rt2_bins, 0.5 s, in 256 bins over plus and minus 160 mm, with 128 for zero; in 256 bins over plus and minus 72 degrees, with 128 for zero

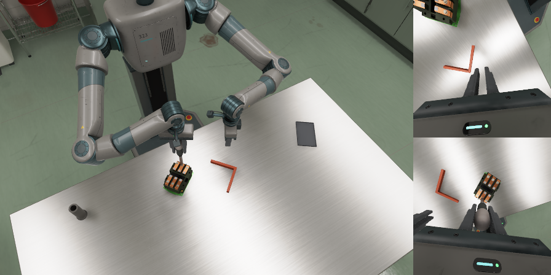R 515 -108 220, 0 1 -100, -50 -87 -1, 34. L 546 117 151, 0 0 -100, -88 48 0, 17. Base. Camera 1089 -296 1293, -46 25 -85, 48 88 0

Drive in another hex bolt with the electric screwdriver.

0 128 128 124 128 128 128 207 128 128 128 128 128 128 222 128 128 128
